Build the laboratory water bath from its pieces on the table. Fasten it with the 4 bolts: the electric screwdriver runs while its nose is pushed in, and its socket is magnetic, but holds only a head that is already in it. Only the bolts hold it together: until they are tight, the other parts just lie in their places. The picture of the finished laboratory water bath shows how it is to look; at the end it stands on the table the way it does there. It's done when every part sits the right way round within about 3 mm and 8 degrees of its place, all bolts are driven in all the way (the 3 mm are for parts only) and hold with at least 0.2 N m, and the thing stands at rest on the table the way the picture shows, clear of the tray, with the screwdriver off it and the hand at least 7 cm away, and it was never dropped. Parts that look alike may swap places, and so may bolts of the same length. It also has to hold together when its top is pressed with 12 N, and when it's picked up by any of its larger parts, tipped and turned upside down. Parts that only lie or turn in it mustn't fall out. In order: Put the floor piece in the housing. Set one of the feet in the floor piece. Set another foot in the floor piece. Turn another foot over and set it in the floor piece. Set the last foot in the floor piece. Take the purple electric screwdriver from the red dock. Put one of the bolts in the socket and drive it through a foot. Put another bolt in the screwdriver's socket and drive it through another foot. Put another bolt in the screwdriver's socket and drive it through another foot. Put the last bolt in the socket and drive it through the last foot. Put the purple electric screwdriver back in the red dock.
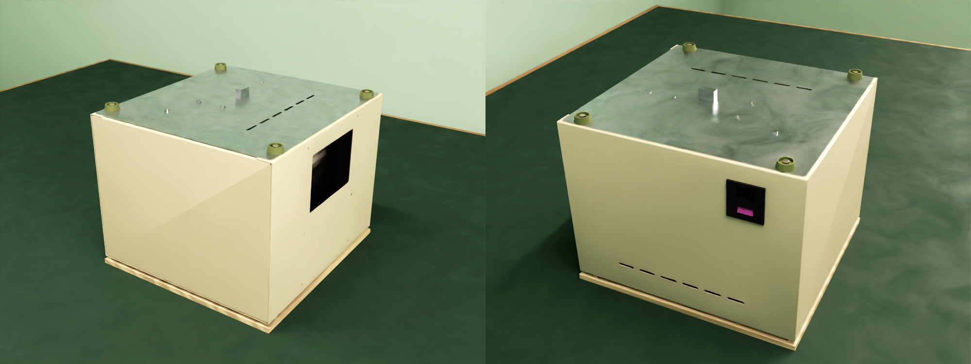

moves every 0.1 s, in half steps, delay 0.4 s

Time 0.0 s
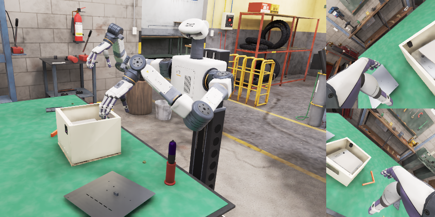C519 R414567616500600500420500440096t515488623i521606624m504606625r487607622l472604602e438574693 L454594501500600500580499560096t515512623i521394624m504394625r487393622l472396602e539589488

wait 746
Re508484514
Re515470526
Re519462531 Le498502501
Re518466527
Re515472522
Re515470520 Le497500499
Re516474517
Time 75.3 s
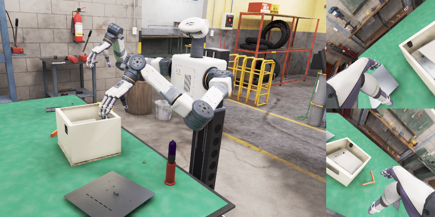C519 R414567616500600500420500440096t515488623i521606624m504606625r487607622l472604602e440569697 L454593501500600500580499560096t515512623i521394624m504394625r487393622l472396602e540588488

Re514478514
Re512476512
Re512478512
Re514478512
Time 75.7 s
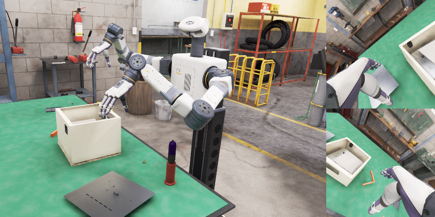C519 R414568616500600500420500440096t515488623i521606624m504606625r487607622l472604602e443564701 L454594501500600500580499560096t515512623i521394624m504394625r487393622l472396602e539589488

Re514480512
Re513480510
Re512478508
Re512480508
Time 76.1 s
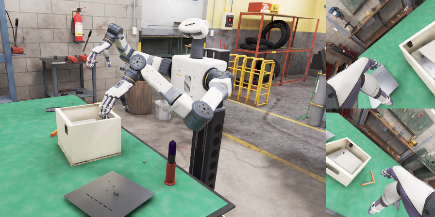C519 R414567616500600500420500440096t515488623i521606624m504606625r487607622l472604602e445559703 L454594501500600500580499560096t515512623i521394624m504394625r487393622l472396602e539589488

Re512480508
Re512478508
Re512478508
Re514476507
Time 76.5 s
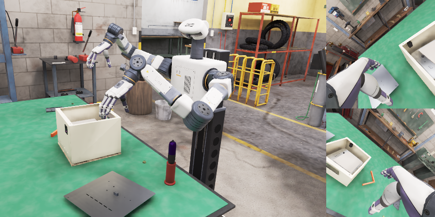C519 R414567616500600500420500440096t515488623i521606624m504606625r487607622l472604602e448555705 L454594501500600500580499560096t515512623i521394624m504394625r487393622l472396602e539589488

Re516476507
Re516474508
Re518472506
Re518472506
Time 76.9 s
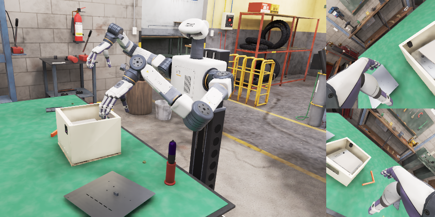C519 R414567616500600500420500440096t515488623i521606624m504606625r487607622l472604602e450552706 L454594501500600500580499560096t515512623i521394624m504394625r487393622l472396602e539589488

hold
hold
hold
hold
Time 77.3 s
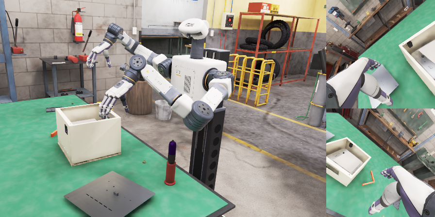C519 R414567616500600500420500440096t515488623i521606624m504606625r487607622l472604602e453547708 L454593501500600500580500560096t515512623i521394624m504394625r487393622l472396602e539589488

hold
hold
hold
Ri499500500m500495500r500499500
Ri497500500m500471496r500482501l500495503
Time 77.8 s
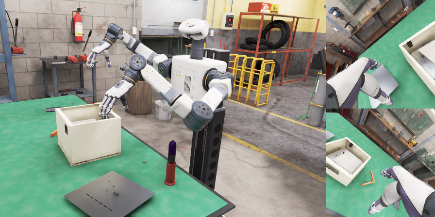C519 R414567616500600500420500440096t515488623i521606624m504606625r487607622l472604602e454545708 L454594501500600500580499560096t515512623i521394624m504394625r487393622l472396602e539589488

Ri495500500m501447477r501452490l503467506
Ri495500500m502448460r502438461l507440489
Rm502469455r502456449l507443460
Rl502471455
Rr501498481
Rm500499497l501501489
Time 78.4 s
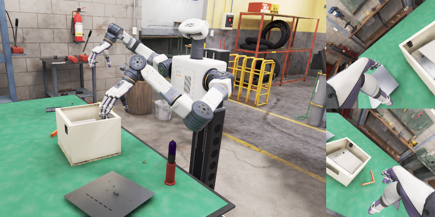C519 R414567616500600500420500440077t515488623i516605624m505554603r488557610l476569608e454545708 L454594501500600500580499560096t515512623i521394624m504394625r487393622l472396602e539589488

Rr500500495l501500495
Rt500509502i500485502
Rt500512501i500483498
Rt500512501i500485496
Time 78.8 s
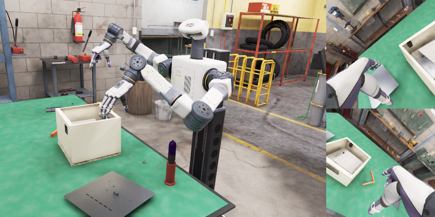C519 R414567616500600500420500440072t515488623i515605624m506544575r490540569l478539563e454545708 L454594501500600500580499560096t515512623i521394624m504394625r487393622l472396602e539589488

Rt500509498i501487485
Rt500510492i501489485
Rt500512485i501490489
Rt500511485i501491496
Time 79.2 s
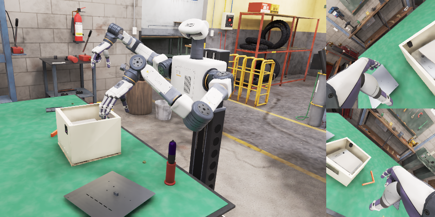C519 R414567616500600500420500440054t515498625i515589624m506543574r490540566l479539559e454545708 L454594501500600500580499560096t515512623i521394624m504394625r487393622l472396602e539589488

Rt501511489i501490499
Rt501511495i500495500
Rt501510498i500495500
Rt500504499i500498499
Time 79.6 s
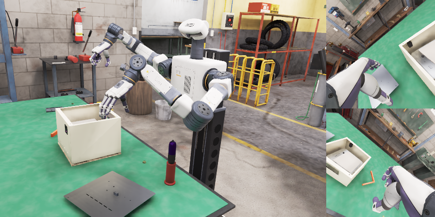C519 R414567616500600500420500440030t516514611i516574608m506543574r490540566l479539559e454545708 L454594501500600500580499560096t515512623i521394624m504394625r487393622l472396602e539589488

Rt500504498i501491496m500500498r500500498l500500499
Rt501513495i503483492m500500497r500500497l500500497
Rt503521491i505478488m500500497r500500497l501500497
Rt503519493i503485493m500500497r500500497
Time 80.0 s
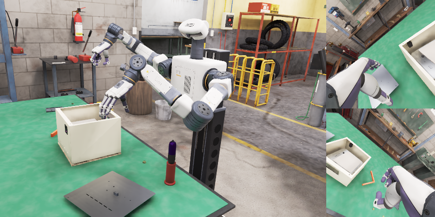C519 R414567616500600500420500440016t517524606i517567608m506543574r490540566l479539559e454545708 L454594501500600500580499560096t515512623i521394624m504394625r487393622l472396602e539589488

Rt500493504i497513507m500500502r500500502l500500502
Rt499491505i497514507m500500502r500500502l500500502
Rr500501503
Rm500500502r500500502l500500501
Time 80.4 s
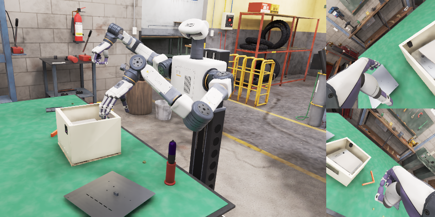C519 R414567616500600500420500440000t518538601i520551601m506543571r490540562l479539557e454545708 L454594501500600500580499560096t515512623i521394624m504394625r487393622l472396602e539589488

Rl500500501
hold
hold
R500498500 L500498500
